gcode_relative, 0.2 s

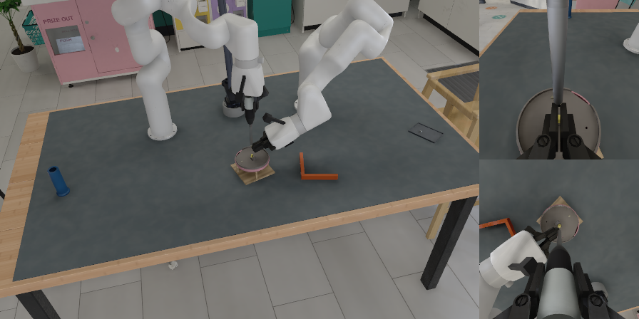R 402 -13 300, 1 1 -100, -49 -87 -1, 34. L 401 13 110, -2 -91 -42, -100 2 0, 2. Camera 1552 -257 1082, -74 13 -66, 22 97 -6

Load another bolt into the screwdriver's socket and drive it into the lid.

T1 G91 G1 X0.0 Y0.0 Z0.0 A0.0 B0.0 C7.9 S0.0
T2 G91 G1 X0.0 Y0.0 Z0.0 A0.0 B0.0 C0.0 S0.0
